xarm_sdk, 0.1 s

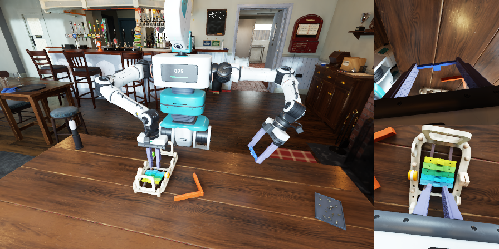R 454 -52 74, -1 0 -100, -1 -100 0, 27. L 357 418 148, 0 -45 -90, 97 24 -12, 97. Base. Camera 1105 233 644, -88 -17 -45, -19 98 1
right.set_servo_cartesian([454.0, -51.5, 74.1, -180.0, 0.7, -0.5])
right.set_gripper_position(177)
left.set_servo_cartesian([357.0, 418.0, 148.3, -172.7, 25.5, 106.9])
left.set_gripper_position(644)
base.move(0.0, 0.0, 0.0)

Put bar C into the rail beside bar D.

right.set_servo_cartesian([454.6, -50.7, 98.1, -177.9, 0.9, -0.5])
right.set_gripper_position(203)
left.set_servo_cartesian([370.3, 365.0, 150.2, -169.2, 35.7, 108.6])
left.set_gripper_position(577)
base.move(-0.1, 0.1, 0.0)
